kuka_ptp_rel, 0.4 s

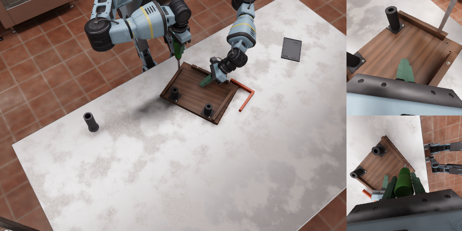R joints 126 41 -88 120 -81 93 -8, 418 -152 970, -1 0 -100, -100 5 1, 36. L joints 99 7 -90 56 -59 59 -97, 543 -93 792, -24 -69 -69, -81 53 -25, 0. Torso joints 387. Base. Camera 1117 -696 1961, -39 29 -88, 59 81 1

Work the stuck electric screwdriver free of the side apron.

R: PTP_REL {A1 -1.16, A2 -0.56, A3 1.13, A4 -0.93, A5 -0.54, A6 0.77, A7 -16.46}
R: GRIP(35.8)
L: GRIP(0.2)
